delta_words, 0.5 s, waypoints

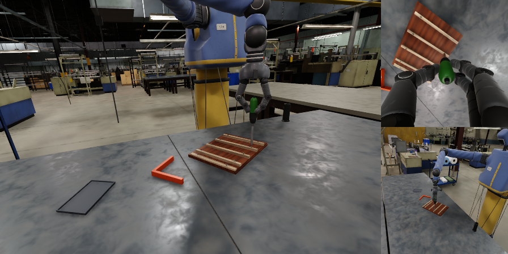R 245 172 721, 3 100 2, 98 -2 -21, 16, tips 0 -20 176, 15 21 178, -15 15 177. Base. Camera 374, -2 31 95, 100 6 0

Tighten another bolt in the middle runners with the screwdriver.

R left 1 down 1 tipaway 0 close 15t500523490i500476490m500484493 B500500500
